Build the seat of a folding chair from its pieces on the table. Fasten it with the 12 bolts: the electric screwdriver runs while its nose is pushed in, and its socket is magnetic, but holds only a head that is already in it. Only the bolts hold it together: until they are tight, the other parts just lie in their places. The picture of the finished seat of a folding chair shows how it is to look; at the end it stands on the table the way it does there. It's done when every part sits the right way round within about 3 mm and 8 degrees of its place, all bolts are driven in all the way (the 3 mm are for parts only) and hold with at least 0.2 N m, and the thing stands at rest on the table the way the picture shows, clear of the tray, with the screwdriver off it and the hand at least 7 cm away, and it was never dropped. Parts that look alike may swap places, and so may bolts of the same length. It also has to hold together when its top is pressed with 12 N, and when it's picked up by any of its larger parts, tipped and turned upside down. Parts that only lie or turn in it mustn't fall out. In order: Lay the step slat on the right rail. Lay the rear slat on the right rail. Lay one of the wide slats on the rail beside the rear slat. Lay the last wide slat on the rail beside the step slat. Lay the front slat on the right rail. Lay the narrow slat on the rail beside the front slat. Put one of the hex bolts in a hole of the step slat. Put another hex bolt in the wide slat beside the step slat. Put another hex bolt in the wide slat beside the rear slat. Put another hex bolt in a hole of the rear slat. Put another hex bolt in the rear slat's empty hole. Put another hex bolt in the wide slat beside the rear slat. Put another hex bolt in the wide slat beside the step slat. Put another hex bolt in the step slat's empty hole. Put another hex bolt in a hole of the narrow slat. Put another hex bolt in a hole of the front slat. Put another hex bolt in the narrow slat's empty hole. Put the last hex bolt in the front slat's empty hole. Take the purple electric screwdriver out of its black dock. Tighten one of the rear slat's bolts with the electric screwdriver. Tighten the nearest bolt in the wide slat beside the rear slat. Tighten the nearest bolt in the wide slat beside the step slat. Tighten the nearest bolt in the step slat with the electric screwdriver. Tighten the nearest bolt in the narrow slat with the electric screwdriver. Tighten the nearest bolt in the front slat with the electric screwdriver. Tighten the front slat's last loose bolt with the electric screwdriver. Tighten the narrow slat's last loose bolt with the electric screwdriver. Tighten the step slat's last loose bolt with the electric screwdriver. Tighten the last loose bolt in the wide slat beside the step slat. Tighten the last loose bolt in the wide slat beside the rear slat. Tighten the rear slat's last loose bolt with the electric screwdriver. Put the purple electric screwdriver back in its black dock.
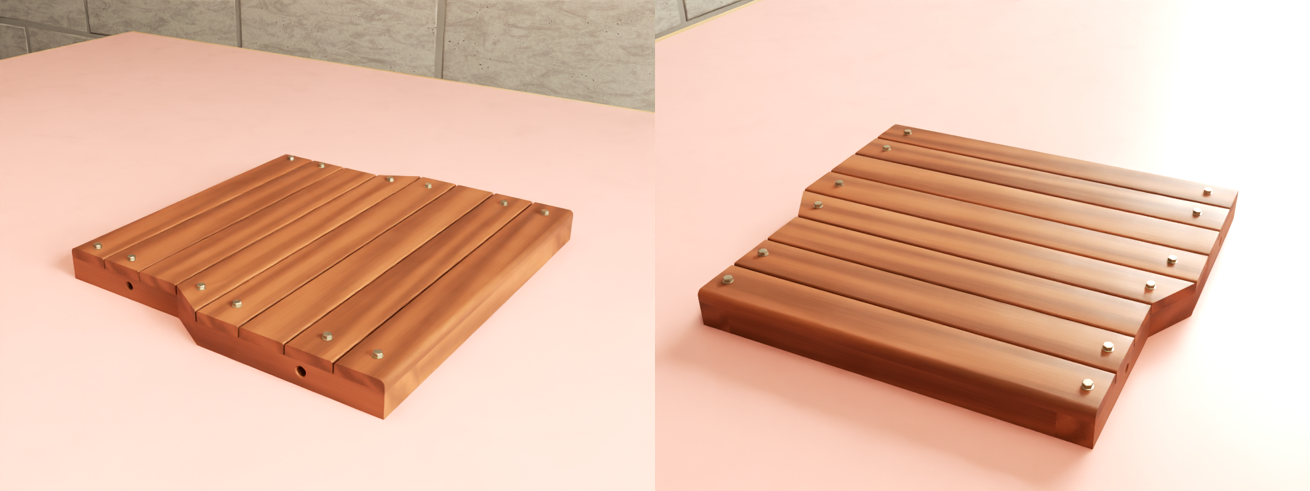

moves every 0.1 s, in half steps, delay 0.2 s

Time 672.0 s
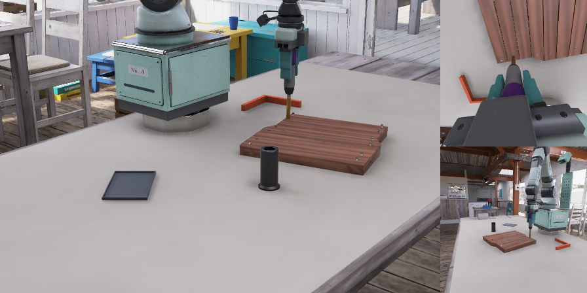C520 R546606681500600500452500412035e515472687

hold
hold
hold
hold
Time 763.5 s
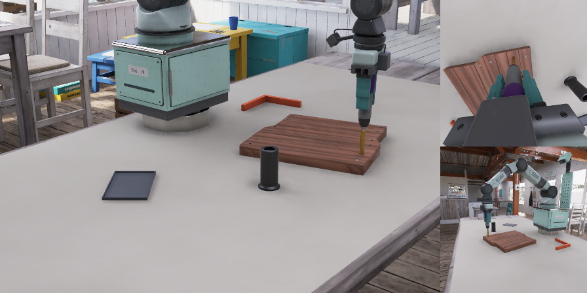C520 R581606610500600500454500411035e526500648

hold
R500508500
hold
R498510500
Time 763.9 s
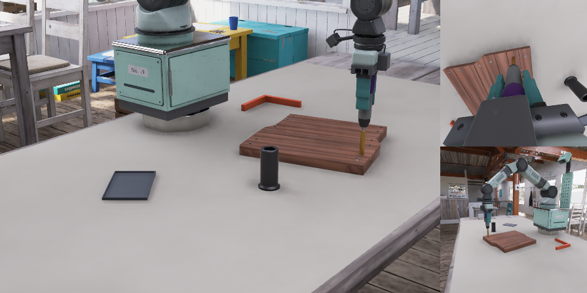C520 R581606611500600500454500411035e526500648

hold
hold
hold
hold
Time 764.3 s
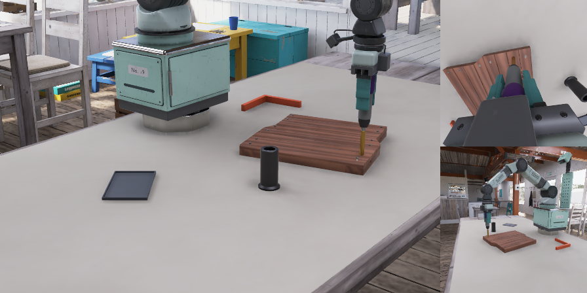C520 R581607610500600500454500411035e526501648

hold
hold
hold
R500510500
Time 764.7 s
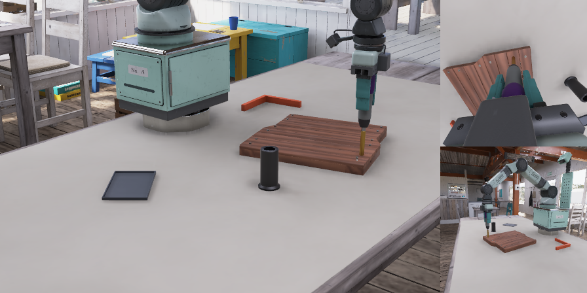C520 R581607610500600500454500411035e526501648

hold
hold
hold
hold
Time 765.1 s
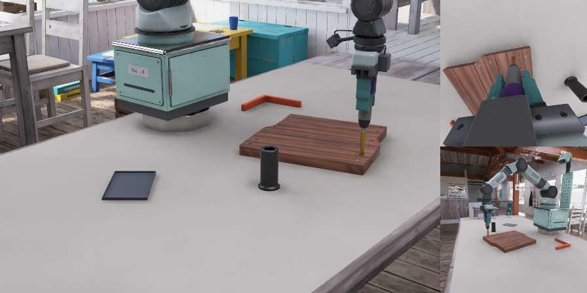C520 R581607610500600500454500411035e526501648

hold
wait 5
R498510502
hold
R498508500
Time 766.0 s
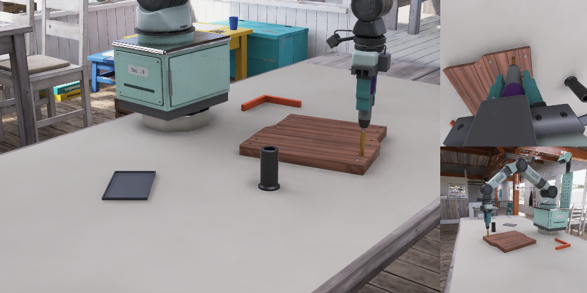C520 R581607610500600500454500411035e526501648

hold
hold
hold
hold
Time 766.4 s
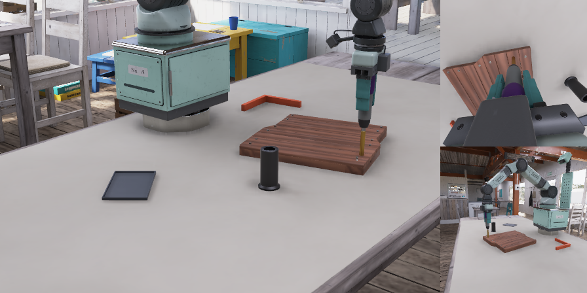C520 R581607610500600500454500411035e526501648

hold
hold
hold
hold
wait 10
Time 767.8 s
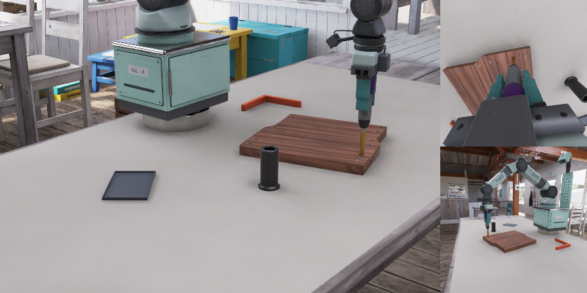C520 R581607610500600500454500411035e526501648

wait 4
R500502500500498500500
R500496500500496500500
R500492500500494500500
R498490502500494500500
R498482500500496500500
R498480498
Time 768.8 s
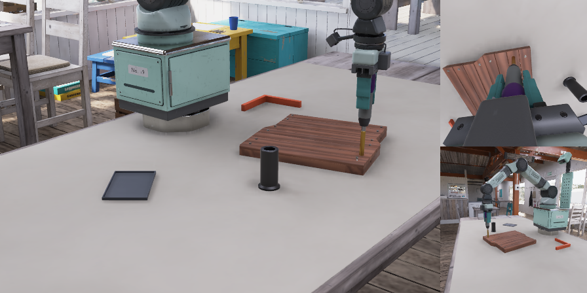C520 R581606610500600500456500410035e526500648

R493484486500502498500
R486488475498504498500
R479496463498506498500
R479500461498506500500
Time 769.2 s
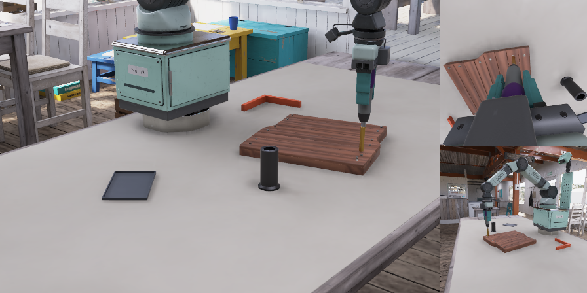C520 R581603610500600500457500410035e525498648

R486502475500504500500
R497500492500502500500
hold
R500500500
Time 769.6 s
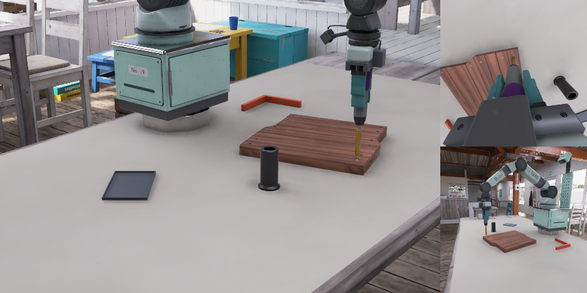C520 R577603603501600499454500411035e522499645

hold
R500500502
hold
hold
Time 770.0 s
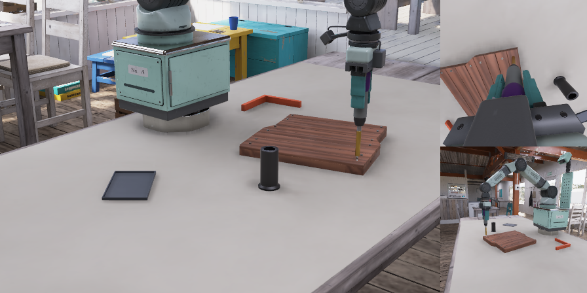C520 R577603603501600499454500411035e523499645

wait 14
R500502500
R500506500
R500508500
R500510500
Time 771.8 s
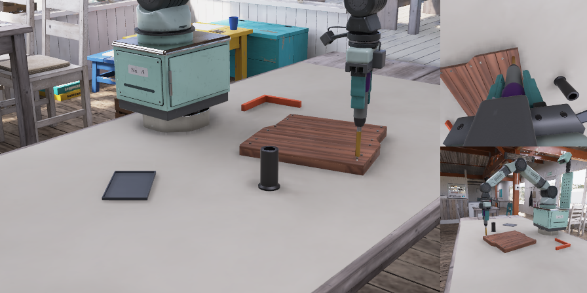C520 R577604603501600499454500411035e523499645

R500512500
hold
hold
hold
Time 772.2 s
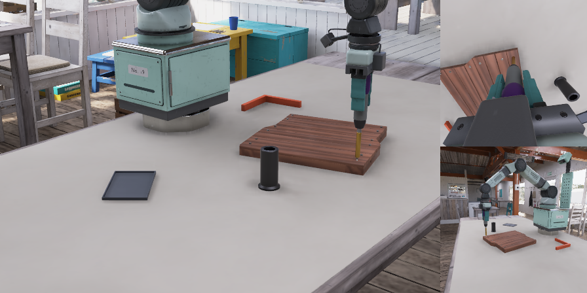C520 R577605602501600499454499411035e523500644

R500508504
hold
R498510500
hold
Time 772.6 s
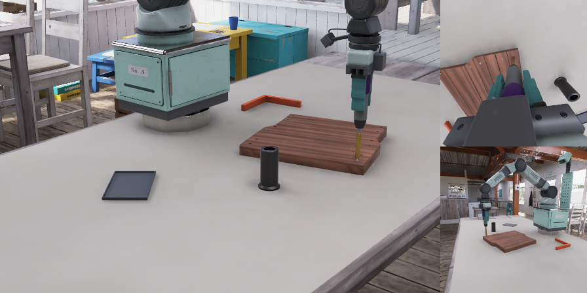C520 R577605603501600499454500411035e523500644

hold
R500508500
hold
R500510500
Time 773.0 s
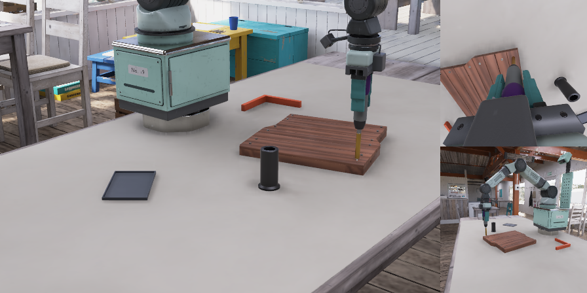C520 R577605603501600499454500411035e523500644

hold
hold
hold
hold
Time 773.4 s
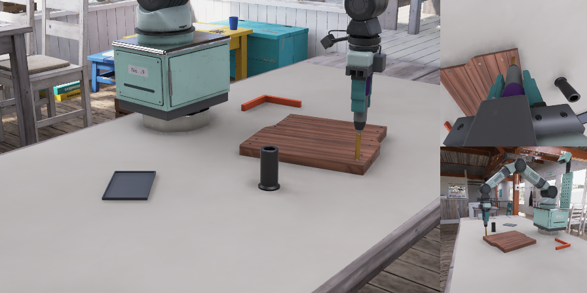C520 R577605603500600499454500411035e523501644

hold
hold
hold
hold
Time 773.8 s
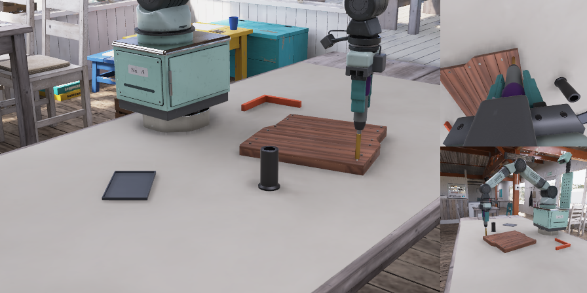C520 R577605603500600499454500411035e523501644

R498508502
hold
hold
R500510500
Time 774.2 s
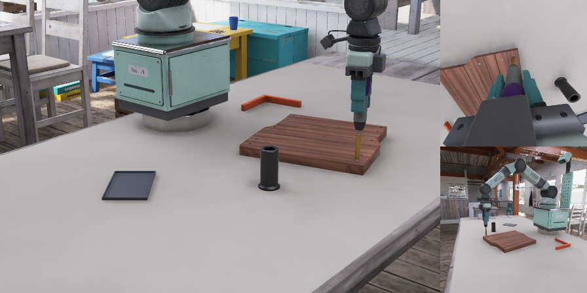C520 R577606603501600499454500411035e523501644

hold
hold
hold
hold
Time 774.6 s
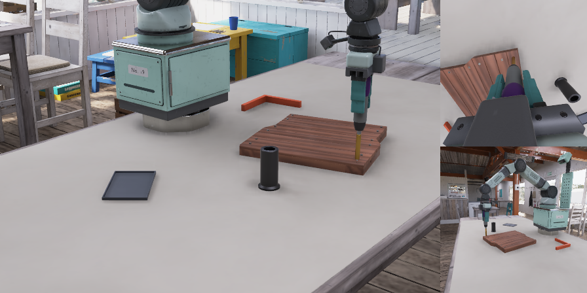C520 R577606603501600499454500411035e523501644

hold
hold
R498510502
hold
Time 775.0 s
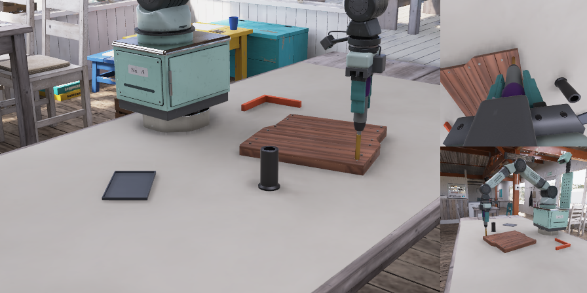C520 R577606603501600499454500411035e523501644

hold
R500508500
hold
hold
